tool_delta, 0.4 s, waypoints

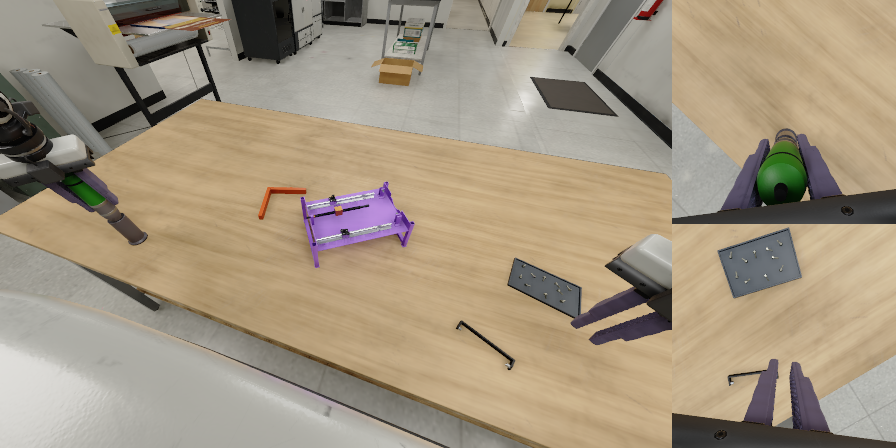R 410 393 114, 0 100 0, 49 0 -87, 17. L -576 400 410, -11 98 18, 85 0 53, 37. Base. Head 18 50. Camera 541, 0 76 65, 100 0 0

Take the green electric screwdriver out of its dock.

R502500493500500499500 L502499491501500500463
